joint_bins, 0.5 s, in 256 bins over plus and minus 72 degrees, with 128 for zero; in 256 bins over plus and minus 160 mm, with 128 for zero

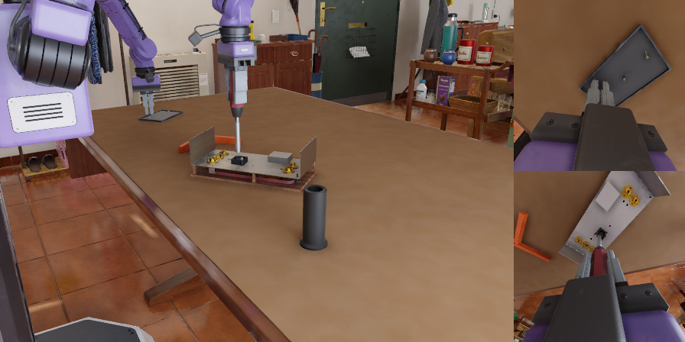R joints 162 -3 16 111 14 -60 36, 450 -139 948, 0 0 -100, -5 -100 0, 28. L joints 142 30 -26 97 0 -40 52, 429 531 790, 1 3 -100, 95 -30 0, 7. Torso joints 662. Base. Camera -7 -1072 1155, 45 82 -35, 88 -48 -2

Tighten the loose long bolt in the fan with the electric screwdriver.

129 130 125 130 126 129 125 0 128 128 128 128 128 128 128 23 128 128 128 128
